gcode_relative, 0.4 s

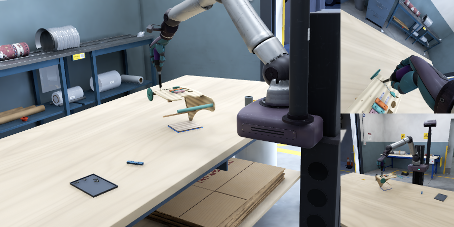R 714 -163 290, 0 -1 -100, 96 -29 0, 26, tips 15 25 124, 20 67 125, 4 66 125, -12 61 122, -28 62 109. Base. Camera -511 1321 622, 60 -75 -28, -79 -60 -6

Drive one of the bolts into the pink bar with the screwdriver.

G91 G1 X0.9 Y-0.5 Z8.3 A0.5 B0.2 C0.0 S11.1
